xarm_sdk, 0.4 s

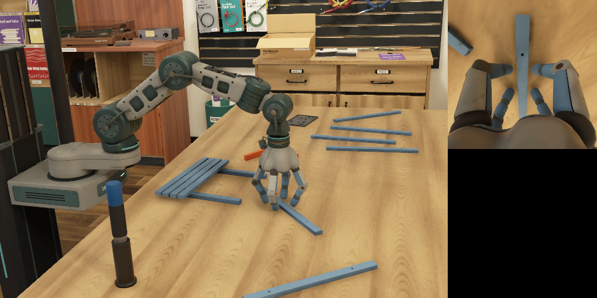R 711 8 778, 0 0 -100, 100 -8 0, 58, tips 0 -39 157, 39 0 157, 0 39 157, -38 0 158. Base. Camera 1007 -1332 1400, -30 90 -32, 95 30 -5
arm.set_servo_cartesian([710.9, 7.5, 778.3, -179.8, 0.1, 85.3])
arm.set_gripper_position(309)
arm.move_thumb(0.0, -38.6, 157.4)
arm.move_index(38.5, 0.0, 157.4)
arm.move_middle(0.0, 38.7, 157.4)
arm.move_ring(-38.3, 0.0, 157.7)
base.move(0.0, 0.0, 0.0)

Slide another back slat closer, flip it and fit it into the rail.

arm.set_servo_cartesian([710.9, 7.5, 780.6, -179.9, 0.1, 85.4])
arm.set_gripper_position(262)
arm.move_thumb(0.0, -33.6, 157.4)
arm.move_index(33.5, 0.0, 157.4)
arm.move_middle(0.0, 33.7, 157.4)
arm.move_ring(-33.4, 0.0, 157.7)
base.move(0.0, 0.1, 0.0)
